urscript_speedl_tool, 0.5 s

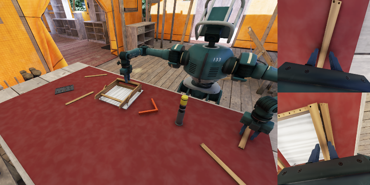R -106 510 912, 4 100 1, 48 -3 88, 27. L 560 575 412, 0 100 0, 69 0 -72, 36. Base. Camera 598, -1 57 82, 100 2 0

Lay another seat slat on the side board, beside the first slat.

speedl(in_tool([-0.012, -0.005, -0.067, 0.00, -0.01, -0.16]), a=5) # right
rq_move(192) # right
speedl(in_tool([-0.001, 0.000, 0.015, 0.00, 0.00, 0.00]), a=5) # left
rq_move(171) # left
set_base([0.000, 0.000, 0.000])
